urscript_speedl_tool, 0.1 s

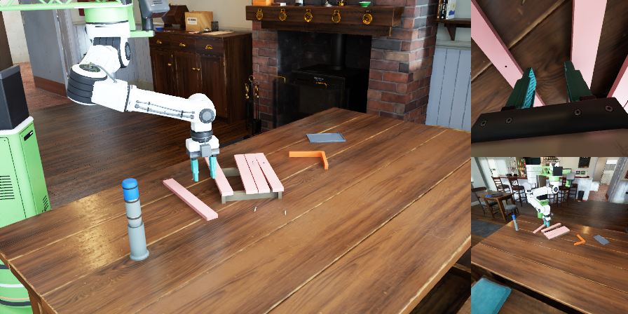R -118 572 1316, 0 100 0, 94 0 33, 47. Base. Camera 625, -1 36 93, 100 3 0

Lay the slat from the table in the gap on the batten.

speedl(in_tool([-0.061, -0.169, 0.011, -0.02, 0.00, -0.48]), a=5)
rq_move(127)
set_base([0.000, 0.000, 0.00])
